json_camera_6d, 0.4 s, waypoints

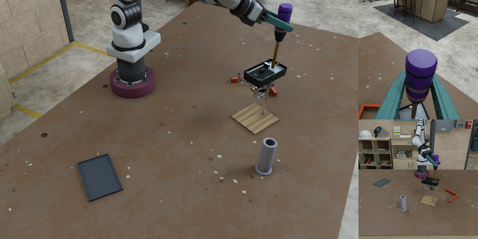R 299 -270 962, 86 22 45, 22 65 -73, 37. Camera 767, 1 -75 -66
{"arm": {"position": [0.299, -0.270, 0.962], "rotation": [0.456, -0.726, -0.515, 0.218, 0.652, -0.727], "gripper": 0.037}}

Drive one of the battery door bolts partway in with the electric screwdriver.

{"arm": {"position": [0.295, -0.294, 0.932], "rotation": [0.461, -0.717, -0.523, 0.190, 0.656, -0.731], "gripper": 0.027}}
